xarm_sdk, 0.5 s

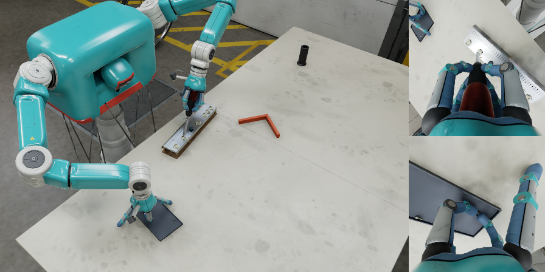R 488 -264 2, -5 2 -100, -92 38 5, 5, tips 0 -8 111, 92 0 112, 0 10 112, -91 0 113. L 369 115 164, 7 -44 -90, -100 -1 -7, 23, tips 0 19 121, 18 0 122, 0 -17 121, -18 0 121. Base. Camera 1098 -713 1091, -45 56 -70, 78 63 0
right.set_servo_cartesian([488.0, -264.0, 2.3, 176.9, 0.2, -112.6])
right.set_gripper_position(31)
right.move_thumb(0.0, -8.1, 110.9)
right.move_index(92.1, 0.0, 112.1)
right.move_middle(0.0, 9.9, 111.7)
right.move_ring(-91.0, 0.0, 113.1)
left.set_servo_cartesian([369.4, 115.4, 164.2, -175.7, -26.1, -91.2])
left.set_gripper_position(152)
left.move_thumb(0.0, 19.1, 121.0)
left.move_index(17.7, 0.0, 121.8)
left.move_middle(0.0, -16.8, 121.5)
left.move_ring(-18.3, 0.0, 121.4)
base.move(0.0, 0.0, 0.0)

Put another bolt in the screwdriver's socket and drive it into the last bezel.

right.set_servo_cartesian([491.8, -271.2, -12.8, 179.9, -0.1, -113.1])
right.set_gripper_position(0)
right.move_thumb(0.0, -6.5, 112.0)
right.move_index(95.9, 0.0, 108.3)
right.move_middle(0.0, 7.1, 112.4)
right.move_ring(-95.6, 0.0, 108.9)
left.set_servo_cartesian([428.3, 138.2, 210.3, -182.3, -38.1, -89.2])
left.set_gripper_position(52)
left.move_thumb(0.0, -2.2, 108.3)
left.move_index(-14.3, 1.0, 99.7)
left.move_middle(0.0, 14.7, 99.0)
left.move_ring(13.7, 1.0, 99.4)
base.move(-0.1, 0.0, 0.0)
